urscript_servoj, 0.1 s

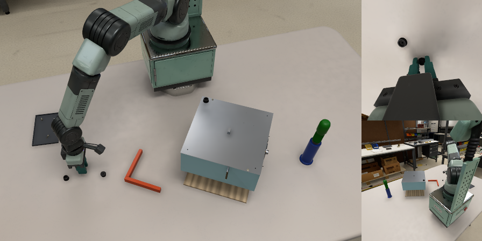R joints 41 66 -14 87 26 31 32, 343 -441 14, 0 0 -100, -98 21 0, 18. Camera 1046 -285 1085, -60 17 -78, 27 96 0
servoj([0.7107, 1.1450, -0.2509, 1.5139, 0.4565, 0.5365, 0.5629])
rq_move(207)

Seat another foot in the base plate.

servoj([0.7074, 1.1270, -0.2537, 1.5287, 0.4549, 0.5402, 0.5630])
rq_move(214)
